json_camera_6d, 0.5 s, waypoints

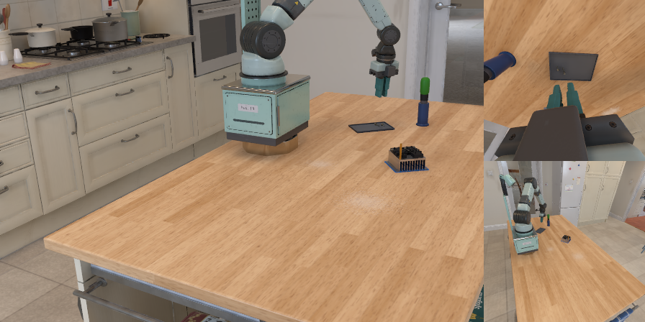R 521 -254 2130, -1 90 44, -92 17 -36, 14. Camera 642, -4 -94 -34
{"arm": {"position": [0.521, -0.254, 2.130], "rotation": [0.397, 0.406, -0.823, -0.918, 0.167, -0.360], "gripper": 0.014}}

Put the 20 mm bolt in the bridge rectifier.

{"arm": {"position": [0.515, -0.182, 2.189], "rotation": [0.429, 0.419, -0.800, -0.903, 0.182, -0.389], "gripper": 0.014}}
